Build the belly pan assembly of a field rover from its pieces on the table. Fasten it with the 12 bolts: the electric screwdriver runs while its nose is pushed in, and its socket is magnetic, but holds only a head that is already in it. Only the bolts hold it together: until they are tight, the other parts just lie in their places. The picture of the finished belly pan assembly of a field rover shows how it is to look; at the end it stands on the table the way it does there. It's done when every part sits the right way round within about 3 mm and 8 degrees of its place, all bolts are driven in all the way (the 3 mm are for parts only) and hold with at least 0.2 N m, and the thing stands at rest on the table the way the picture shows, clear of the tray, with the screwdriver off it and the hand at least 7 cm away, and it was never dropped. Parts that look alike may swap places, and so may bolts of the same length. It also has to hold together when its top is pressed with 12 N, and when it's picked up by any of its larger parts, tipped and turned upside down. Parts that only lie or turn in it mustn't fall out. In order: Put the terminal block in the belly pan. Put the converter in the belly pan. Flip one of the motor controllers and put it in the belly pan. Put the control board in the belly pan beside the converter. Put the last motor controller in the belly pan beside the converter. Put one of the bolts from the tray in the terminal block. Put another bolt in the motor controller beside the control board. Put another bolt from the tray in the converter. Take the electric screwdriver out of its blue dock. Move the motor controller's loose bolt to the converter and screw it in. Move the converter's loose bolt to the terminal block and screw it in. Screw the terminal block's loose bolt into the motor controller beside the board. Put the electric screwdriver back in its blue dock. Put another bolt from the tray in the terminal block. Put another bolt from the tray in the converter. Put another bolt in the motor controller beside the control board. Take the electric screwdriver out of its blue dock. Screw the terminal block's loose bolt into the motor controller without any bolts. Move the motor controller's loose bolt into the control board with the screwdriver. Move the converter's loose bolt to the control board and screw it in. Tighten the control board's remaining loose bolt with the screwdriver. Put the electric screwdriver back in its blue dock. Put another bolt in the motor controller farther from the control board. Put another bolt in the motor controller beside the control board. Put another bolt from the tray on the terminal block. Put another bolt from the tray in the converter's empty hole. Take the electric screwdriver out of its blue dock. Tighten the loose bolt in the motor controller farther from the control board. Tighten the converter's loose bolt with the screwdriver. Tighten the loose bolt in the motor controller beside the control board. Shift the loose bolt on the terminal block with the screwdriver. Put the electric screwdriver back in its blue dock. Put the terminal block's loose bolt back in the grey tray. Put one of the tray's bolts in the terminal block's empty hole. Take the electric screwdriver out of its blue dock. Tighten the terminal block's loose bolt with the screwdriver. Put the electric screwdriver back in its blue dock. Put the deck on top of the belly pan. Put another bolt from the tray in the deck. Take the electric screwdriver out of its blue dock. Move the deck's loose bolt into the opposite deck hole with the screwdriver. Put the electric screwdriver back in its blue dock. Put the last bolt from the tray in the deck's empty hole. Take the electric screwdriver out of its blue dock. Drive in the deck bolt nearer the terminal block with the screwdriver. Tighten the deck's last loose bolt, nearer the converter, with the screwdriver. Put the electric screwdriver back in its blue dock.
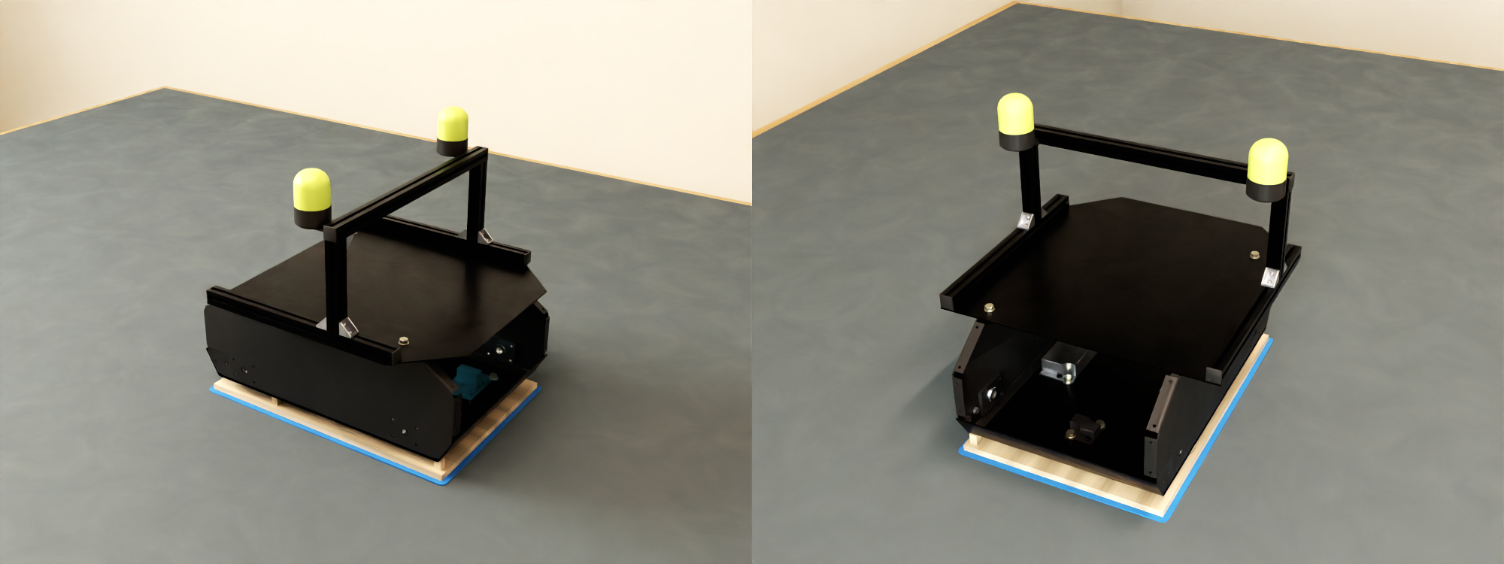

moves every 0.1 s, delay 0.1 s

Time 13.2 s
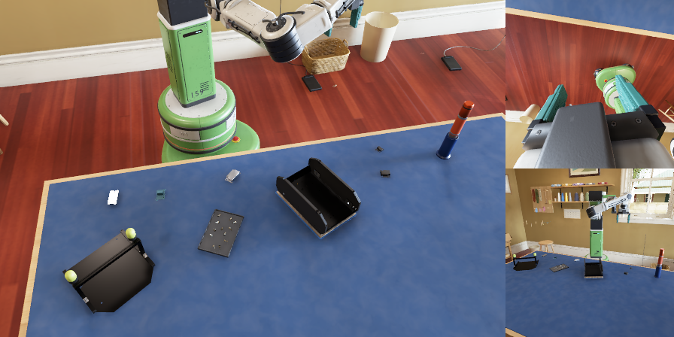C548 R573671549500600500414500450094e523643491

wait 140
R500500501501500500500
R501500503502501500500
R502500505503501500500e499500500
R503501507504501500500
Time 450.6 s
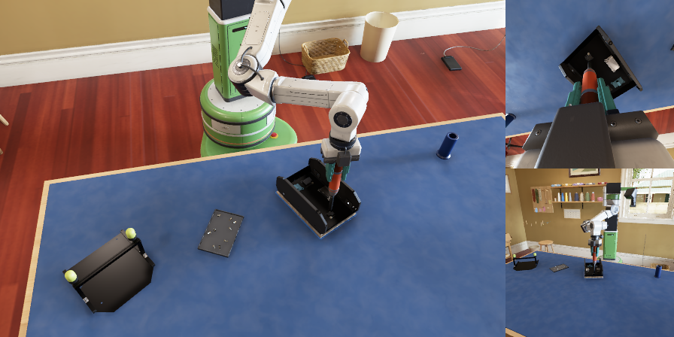C548 R563722439502600494401502489030e500679500

R497501506495500498500e487506508
R495501511491500497500
R494502512490500496500
R495502511491500497500
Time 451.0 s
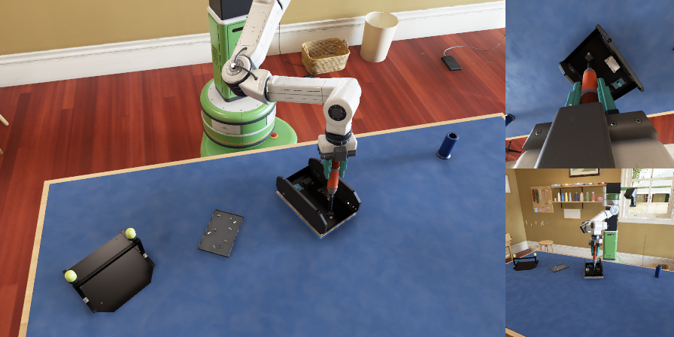C548 R562722442506599485401504489030e495682503

R495503511491500497500
R495504511491500497500
R495505511491500496500
R495506511490500496500
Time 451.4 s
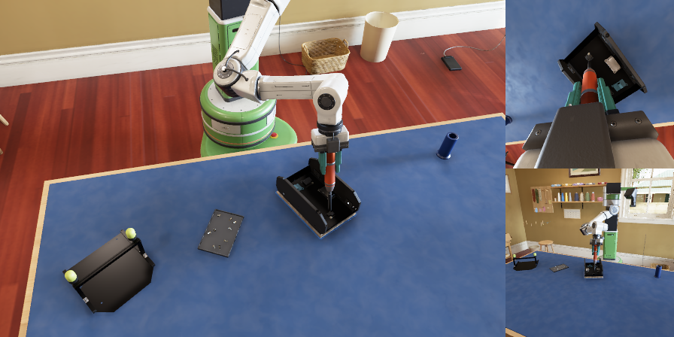C548 R560724447511595472401508488030e487689511

R495506511490500497500e486517523
R495506510491500497500
R496507510492500497500
R497506510492500497500
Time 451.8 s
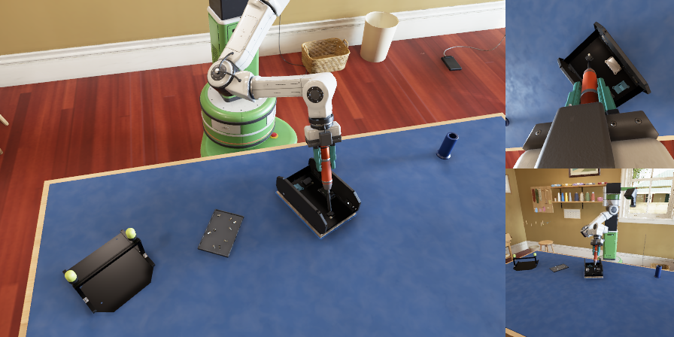C548 R558726451517589458402512486030e481697522

R498505508494500498500
R498504506495500498500
R498504505496500498500
R498504504496500498500
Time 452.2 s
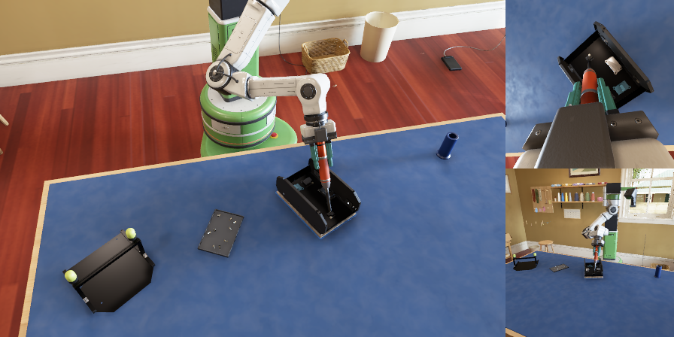C548 R556728455520584449402514485030e479704531

hold
R501501500
hold
hold
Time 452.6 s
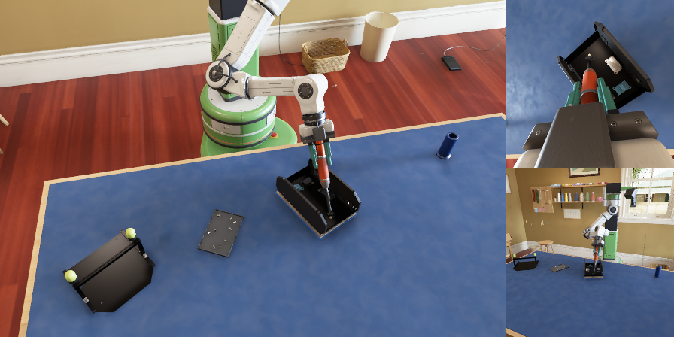C548 R556729455520582447402515485030e478706535

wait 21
R501500499501500500500
R502497497503500501500
R503493495506500502500
R503491493508500503500
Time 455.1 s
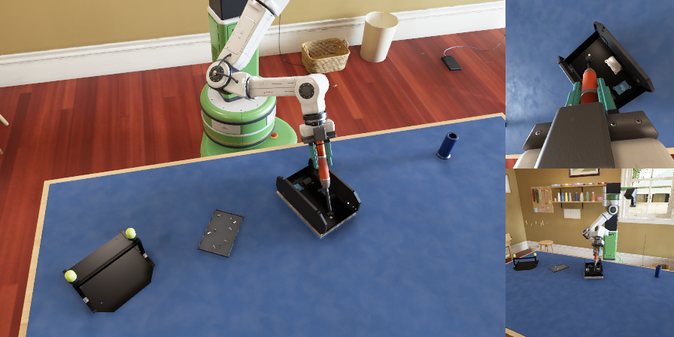C548 R557728455520583448402514485030e479705533

R504490491510499504500e506478471
R505489488512499504500
R505487486513500505500
R506487484514500505500
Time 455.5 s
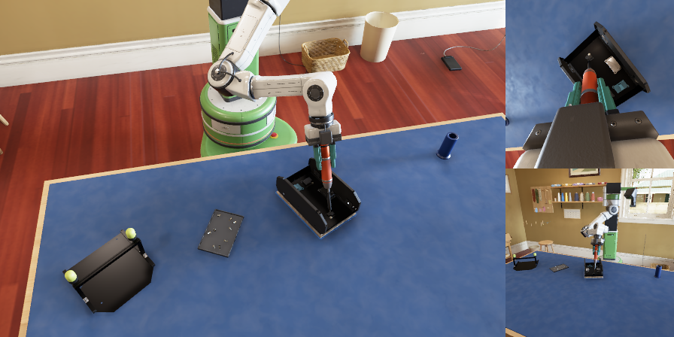C548 R558724450514592464401510487030e484694517

R507486481515500505500
R508485476515501506500
R508485474514500506500e531463465
R507488477513500505500
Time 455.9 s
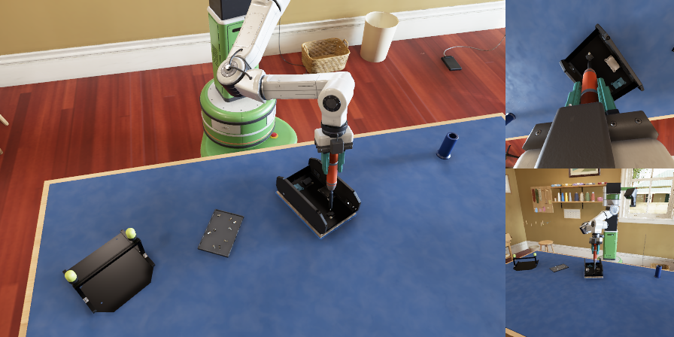C548 R562719441506599486401504489030e496679501

R506492482510500504500
R505496489507500503500
R502497494504500502500
hold
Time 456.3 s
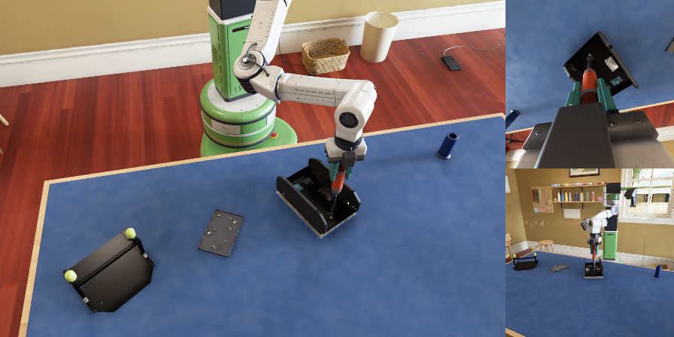C548 R564716434500600500401500489030e506672495

hold
hold
hold
hold
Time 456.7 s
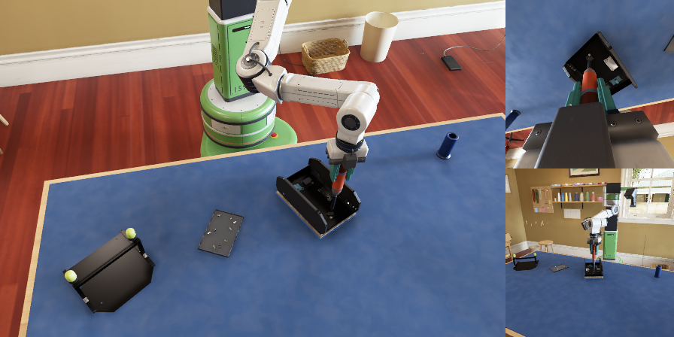C548 R564716434500600501401500489030e506672495

hold
hold
hold
hold
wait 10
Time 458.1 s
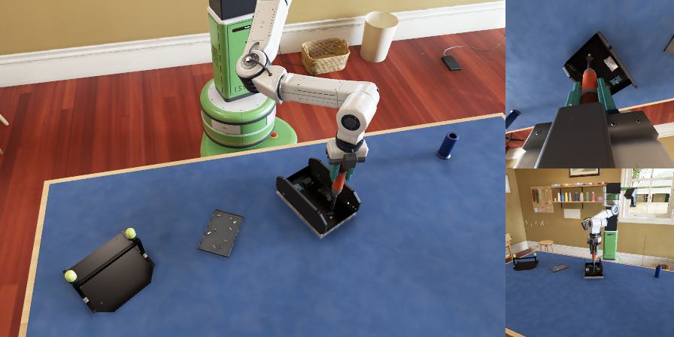C548 R564716434500600501401500489030e506672495

hold
hold
hold
hold
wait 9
